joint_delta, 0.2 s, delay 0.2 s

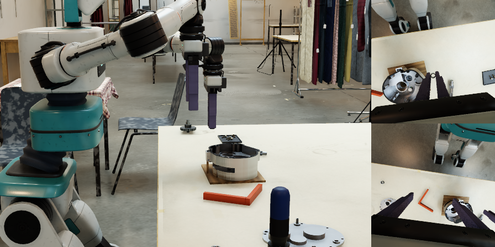R joints 110 40 -86 108 -70 101 -110, 401 -158 269, 0 0 -100, 0 100 0, 128. L joints 94 36 -92 94 -87 91 -122, 487 167 135, -1 1 -100, 0 100 1, 16. Torso joints 310. Base. Camera 318 -1601 519, 4 98 -21, 100 -5 -1

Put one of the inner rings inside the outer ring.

R500500500499500500500500 L479356500395484483539493 B500500500
